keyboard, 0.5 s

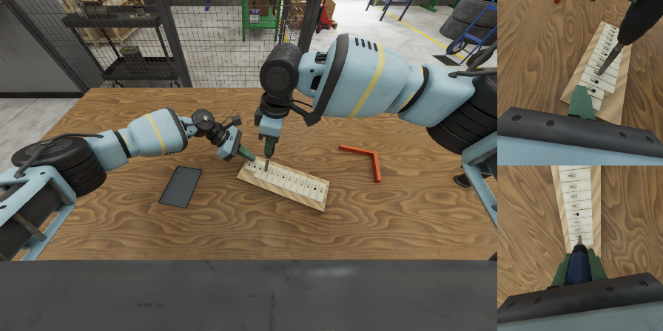R 61 358 321, 0 100 0, -29 0 -96, 28. L 10 476 369, 76 64 -14, -19 0 -98, 0. Base. Head 0 55. Camera 1267, 0 82 57, 100 0 0

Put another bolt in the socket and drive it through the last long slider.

R> d1 f4 w1 x28
